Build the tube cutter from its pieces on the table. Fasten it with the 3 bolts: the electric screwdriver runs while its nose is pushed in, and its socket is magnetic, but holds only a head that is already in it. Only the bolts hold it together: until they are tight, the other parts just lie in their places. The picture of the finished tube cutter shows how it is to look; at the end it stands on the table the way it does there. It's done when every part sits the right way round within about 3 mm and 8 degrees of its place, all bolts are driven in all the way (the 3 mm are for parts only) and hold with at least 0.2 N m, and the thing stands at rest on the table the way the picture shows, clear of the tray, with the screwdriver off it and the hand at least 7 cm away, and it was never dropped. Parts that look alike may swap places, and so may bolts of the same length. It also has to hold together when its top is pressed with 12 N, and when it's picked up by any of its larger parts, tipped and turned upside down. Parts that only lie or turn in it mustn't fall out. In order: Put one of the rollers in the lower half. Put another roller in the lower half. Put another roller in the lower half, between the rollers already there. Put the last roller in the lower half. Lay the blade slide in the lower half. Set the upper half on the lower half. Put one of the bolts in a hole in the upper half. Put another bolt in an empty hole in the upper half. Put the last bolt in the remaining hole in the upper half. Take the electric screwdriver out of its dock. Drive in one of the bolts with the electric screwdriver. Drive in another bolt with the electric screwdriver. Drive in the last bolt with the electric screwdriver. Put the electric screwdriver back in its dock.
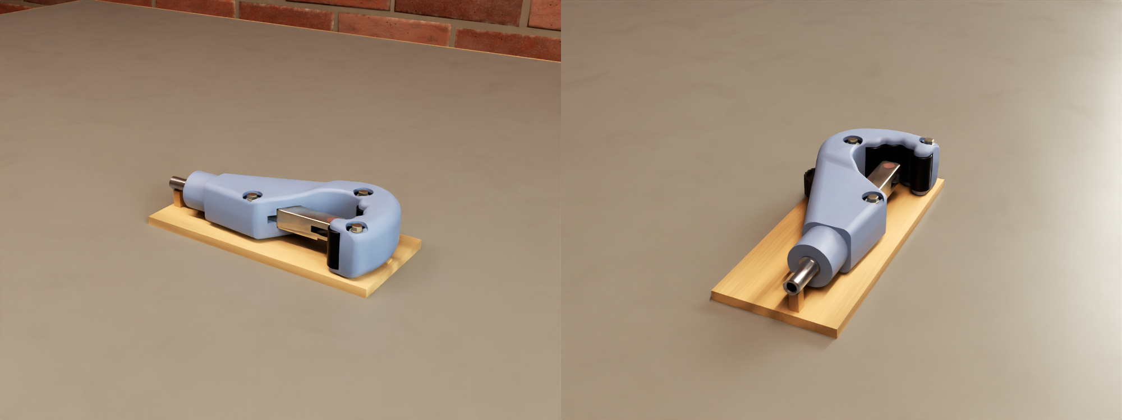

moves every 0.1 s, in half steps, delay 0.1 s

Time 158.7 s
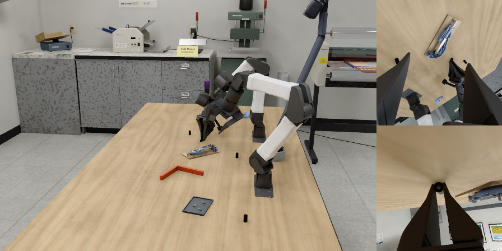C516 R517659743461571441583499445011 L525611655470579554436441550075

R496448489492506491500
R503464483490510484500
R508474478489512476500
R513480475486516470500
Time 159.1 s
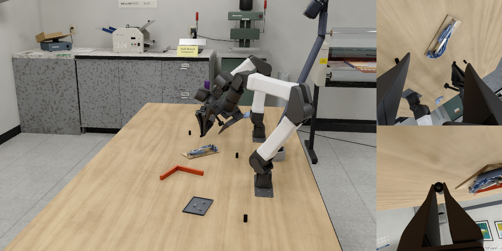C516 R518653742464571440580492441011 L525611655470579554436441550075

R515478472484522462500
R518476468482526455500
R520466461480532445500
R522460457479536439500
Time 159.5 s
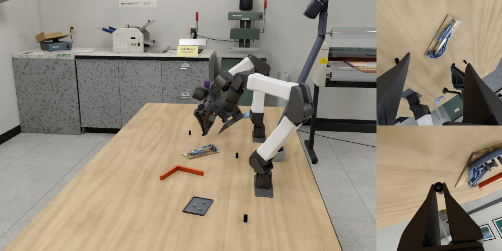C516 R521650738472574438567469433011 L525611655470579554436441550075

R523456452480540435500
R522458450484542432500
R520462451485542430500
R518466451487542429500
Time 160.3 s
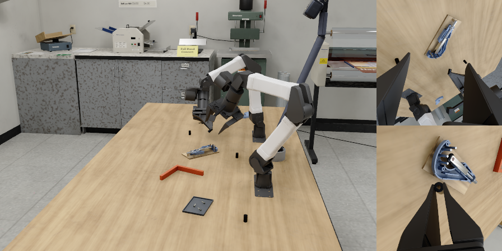C516 R528639723500576435486436425011 L525611655470579554436441550075

R499494455501544428500
R497500456506544429500
R493506457508542431500
R491510457508542433500
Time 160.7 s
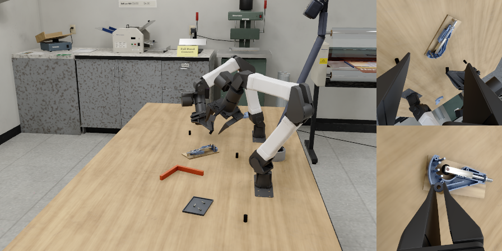C516 R528638716514575435443453433011 L525611655470579554436441550075

R489514459509538437500
R491516465511536443500
R492518469510530451500
R493518475509526457500
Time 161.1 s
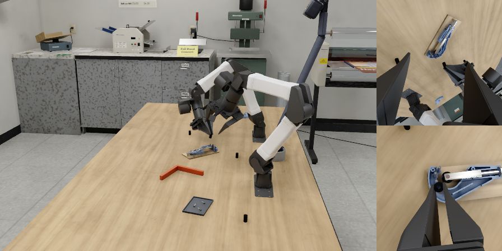C516 R527641711526572436417482447011 L525611655470579554436441550075

R498522480507518466500
R501524485505512476500
R502524489501508485500
R502520491500504492500
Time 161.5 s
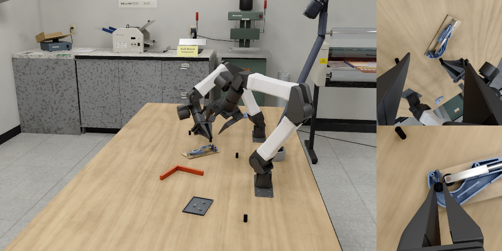C516 R526645708531571437411500455011 L525611655470579554436441550075

R505518493
R507516494
hold
hold
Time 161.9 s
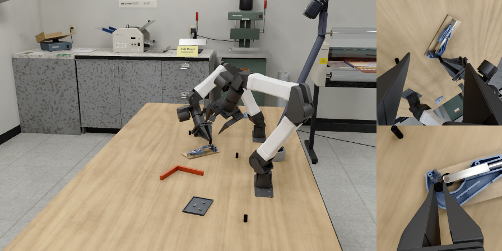C516 R526647708532571437410501456011 L525611655470579554436441550075

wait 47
R502506498503500493500
R498502498509500492500
R494502501512500489500
R494504501511498492500
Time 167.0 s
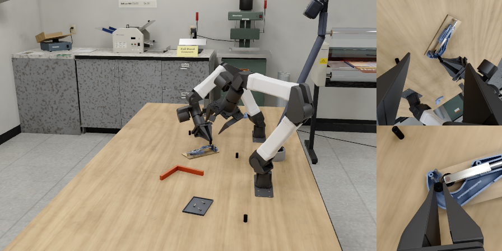C516 R526647708533571438410504457011 L525611655470579554436441550075

R496506501507498494500
R500508500505498497500
R500512500506498499500
R498514502
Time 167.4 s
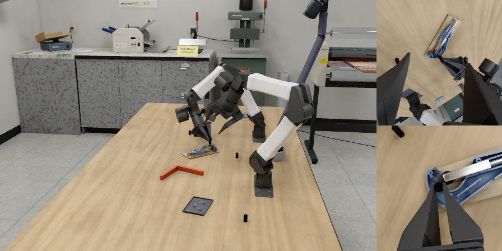C516 R526647708535572440410508456011 L525611655470579554436441550075

R498514502506498501500
R498514502
R497514505506500501500
hold
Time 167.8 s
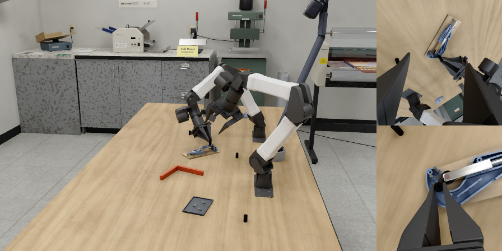C516 R525648708535573441410508456011 L525611655470579554436441550075

hold
R498512502506498501500
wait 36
R499512504504500499500
R499514504500502498500
R500516502497502496500
R500522502495502495500
R500526502495502495500
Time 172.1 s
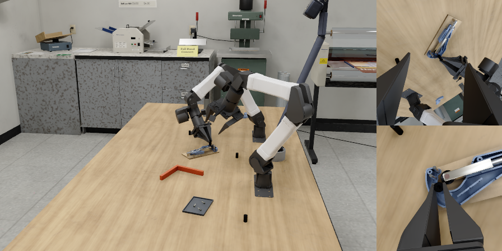C516 R525649708535572441410508456011 L525611655470579554436441550075

R500528502
R502526502500500498514
R503526504
R503526504504498499505
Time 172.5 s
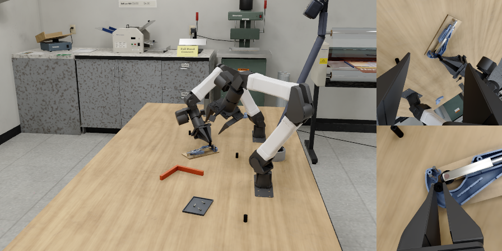C516 R525649708536570438410508457011 L525611655470579554436441550075

hold
R501518504502500500500
hold
hold
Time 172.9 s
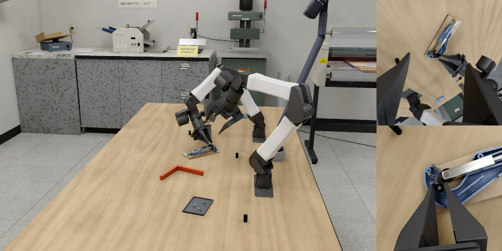C516 R525651709536570438410508457016 L525611655470579554436441550075

R502510502
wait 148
R500500500 L501504506502500498500
R497480496498500502500 L504516509503494487500
R497460496497500505500 L509530514505484474495
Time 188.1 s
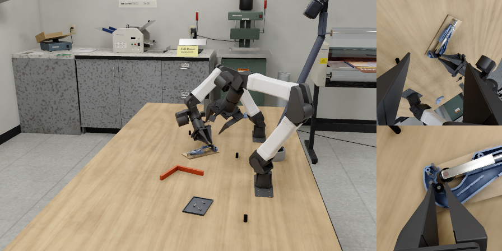C516 R526651709536570438410508457016 L525611655470579554436442550075

R499446496498496509500 L514544518508472461500
R501440496497492513500 L521552520510460451496
R504448497495488517500 L530556524511454443500
R509460502496484521500 L534556528508450439496
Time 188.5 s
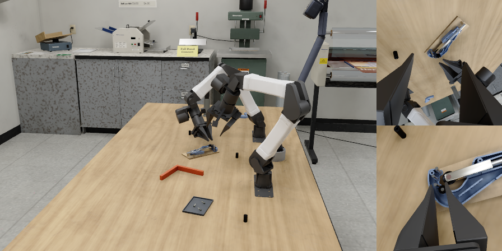C516 R526646708536570438411506456016 L527617657478581554420453537066

R516474509495480524500 L536554527508448439500
R521478514494476528500 L538552527505446438496
R526478517493470534500 L543548528501446438500
R529476521490466541500 L545546529499446439497
